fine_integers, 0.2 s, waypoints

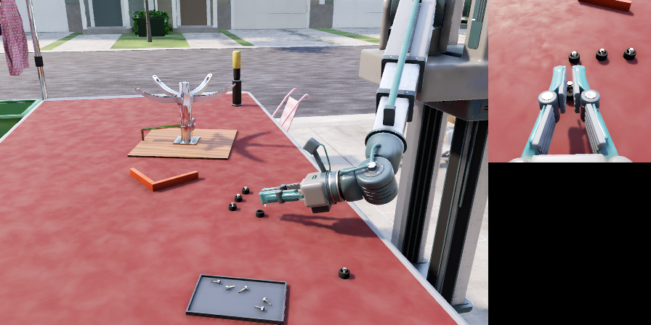R 564 351 52, 81 -51 -30, -53 -85 0, 6. Base. Camera 783 1169 456, -19 -91 -36, -98 20 0
56435,35076,5152,22089,-6375,16261,603,0,0,0

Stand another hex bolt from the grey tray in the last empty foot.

57196,34576,4196,21673,-6017,16853,12,-1,1,0
